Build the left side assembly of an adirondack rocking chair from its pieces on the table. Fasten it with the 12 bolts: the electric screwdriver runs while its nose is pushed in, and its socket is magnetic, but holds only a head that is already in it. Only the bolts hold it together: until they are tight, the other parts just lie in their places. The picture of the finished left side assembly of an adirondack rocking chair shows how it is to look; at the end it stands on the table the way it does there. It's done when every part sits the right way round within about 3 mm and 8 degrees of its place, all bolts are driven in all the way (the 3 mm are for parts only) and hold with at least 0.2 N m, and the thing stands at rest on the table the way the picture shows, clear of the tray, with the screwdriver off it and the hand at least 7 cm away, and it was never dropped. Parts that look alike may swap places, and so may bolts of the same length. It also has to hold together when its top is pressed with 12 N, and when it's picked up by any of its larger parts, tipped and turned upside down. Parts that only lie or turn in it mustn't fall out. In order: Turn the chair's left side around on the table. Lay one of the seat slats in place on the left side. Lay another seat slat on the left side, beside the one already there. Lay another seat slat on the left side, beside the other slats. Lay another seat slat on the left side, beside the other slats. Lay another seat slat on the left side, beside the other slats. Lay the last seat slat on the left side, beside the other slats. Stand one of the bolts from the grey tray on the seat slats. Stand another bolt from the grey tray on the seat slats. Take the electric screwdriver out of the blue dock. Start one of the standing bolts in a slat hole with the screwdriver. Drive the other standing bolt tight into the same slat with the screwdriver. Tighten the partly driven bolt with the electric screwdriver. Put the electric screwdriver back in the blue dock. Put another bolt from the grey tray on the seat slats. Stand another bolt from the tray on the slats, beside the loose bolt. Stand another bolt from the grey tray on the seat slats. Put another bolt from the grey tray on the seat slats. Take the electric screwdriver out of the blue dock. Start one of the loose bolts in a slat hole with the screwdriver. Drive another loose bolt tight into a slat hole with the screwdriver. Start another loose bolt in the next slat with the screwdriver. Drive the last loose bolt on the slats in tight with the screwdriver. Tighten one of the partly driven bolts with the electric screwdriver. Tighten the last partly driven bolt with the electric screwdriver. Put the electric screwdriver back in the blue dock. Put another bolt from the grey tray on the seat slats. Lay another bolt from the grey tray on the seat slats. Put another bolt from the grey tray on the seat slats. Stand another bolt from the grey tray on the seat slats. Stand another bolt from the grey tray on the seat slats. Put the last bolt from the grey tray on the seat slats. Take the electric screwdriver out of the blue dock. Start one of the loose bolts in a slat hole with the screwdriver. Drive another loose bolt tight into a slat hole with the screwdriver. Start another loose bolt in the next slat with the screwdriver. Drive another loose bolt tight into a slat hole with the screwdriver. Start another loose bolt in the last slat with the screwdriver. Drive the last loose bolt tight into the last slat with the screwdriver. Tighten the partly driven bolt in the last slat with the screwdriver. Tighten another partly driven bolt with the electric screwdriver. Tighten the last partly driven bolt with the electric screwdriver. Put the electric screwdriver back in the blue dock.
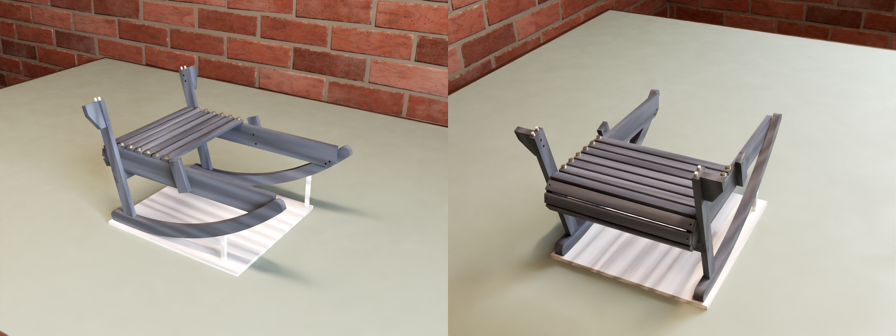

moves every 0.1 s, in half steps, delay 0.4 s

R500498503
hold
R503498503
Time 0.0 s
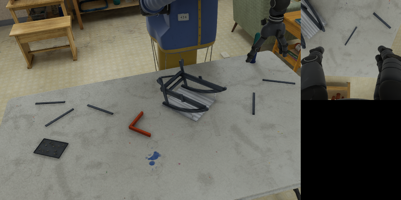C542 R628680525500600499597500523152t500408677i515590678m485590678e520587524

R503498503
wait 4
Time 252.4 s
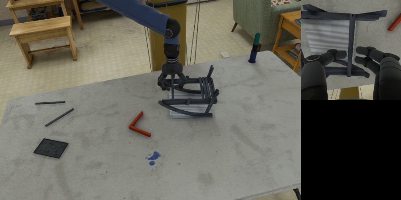C542 R514728528501600499400501504019t500479659i515521660m485520660e423600570

Rt500504500i500495500m500495500
Rt500504500i500495500m500495500
Rt500500499i500499500m500499499
Rt500501498i500499499m500498498
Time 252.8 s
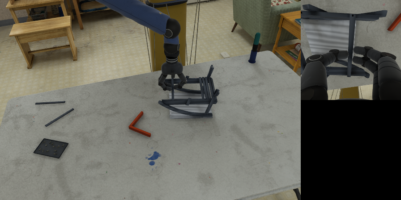C542 R514728528501600499400501504011t500483659i515516660m485515660e423600570

Rt500502497i500498498m500498498
hold
Rt500504498i500497499m500497499
hold
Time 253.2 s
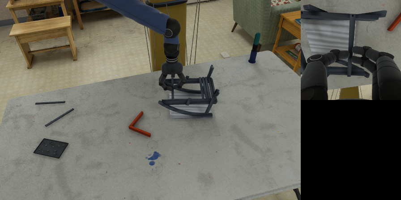C542 R513728528501600499400501504006t500484659i515512660m485512660e423599570

Rt500505498m500496499
Ri500496498
Rm500496498
hold
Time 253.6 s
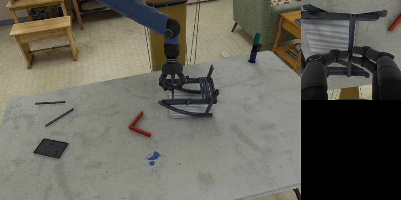C542 R514728528501600499400501504005t500484658i515512660m485512660e423599570

hold
hold
hold
hold
hold
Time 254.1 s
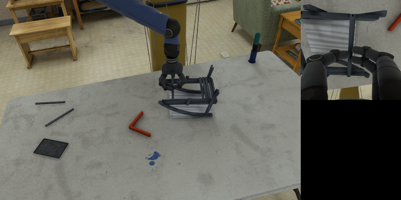C542 R514728528501600500400501504005t500484659i515512660m485512660e423599570

hold
R501496501
R503490503
R509480503500500497500
R520472502500500494500
R535468500500498492500
R552470500500498489500
R569472502500500483500
R582480503499500480500e514510497
R586494505499500480500
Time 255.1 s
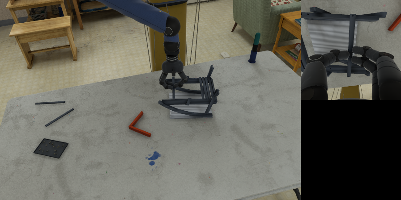C542 R516725528503600500400503504005t500484659i515512660m485512660e422598570

R582506503499500480500
R565516501500498483500
R549512497500498486500
R531512502498500490500
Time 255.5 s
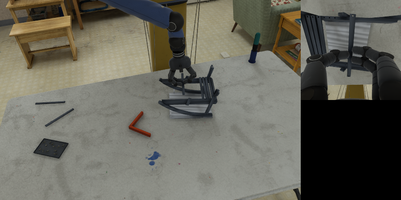C542 R530719528514599499401514503005t500484659i515512660m485512660e425599569

R517510505498502493500
hold
hold
hold
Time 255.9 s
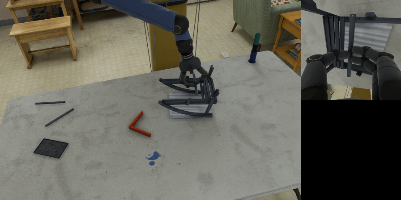C542 R545722527525597500403525502005t500484659i515512660m485512660e429604568

hold
hold
hold
hold
